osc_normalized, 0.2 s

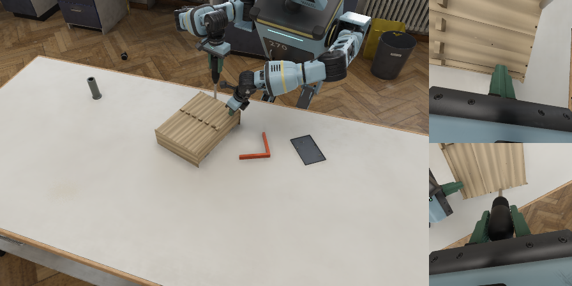R 496 -160 262, 3 -1 -100, -5 -100 1, 36. L 553 -40 108, -3 -34 -94, -100 6 1, 0. Base. Camera 1454 500 1107, -54 -38 -75, -56 83 -2

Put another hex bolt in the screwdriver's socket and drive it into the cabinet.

[0.004, 0.002, 0.008, 0.000, 0.000, 0.000, 1.00, 0.000, 0.000, 0.000, 0.000, 0.000, 0.000, 1.00, 0.000, 0.000, 0.000]
